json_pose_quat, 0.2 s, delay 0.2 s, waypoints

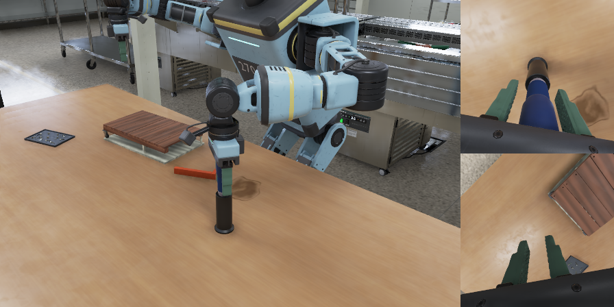R 435 -389 254, -1 0 -100, 24 97 0, 24. L 512 410 128, 0 0 -100, -34 -94 0, 54. Base. Camera 963 1119 619, -50 -75 -44, -83 55 0
{"right": {"position": [0.435, -0.389, 0.254], "rotation": [0.003, -0.123, -0.992, 0.001], "gripper": 0.024}, "left": {"position": [0.512, 0.410, 0.128], "rotation": [0.000, -0.985, 0.175, 0.002], "gripper": 0.054}, "base": [0.000, 0.000, 0.000]}

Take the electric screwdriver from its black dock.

{"right": {"rotation": [0.003, -0.119, -0.993, -0.001]}, "left": {"rotation": [0.004, -0.985, 0.174, 0.002], "gripper": 0.020}}
